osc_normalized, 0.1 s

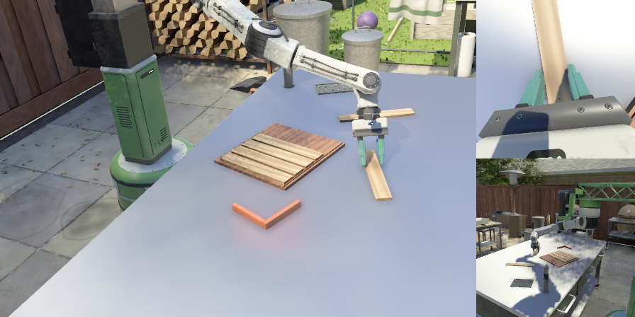R 964 -242 782, 21 -45 -87, -91 -41 0, 42. Base. Camera 1254 -1514 1559, -44 75 -50, 89 45 -10

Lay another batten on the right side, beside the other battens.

[-0.003, 0.000, 0.001, 0.000, 0.000, 0.000, 0.25, 0.000, 0.000, 0.000]
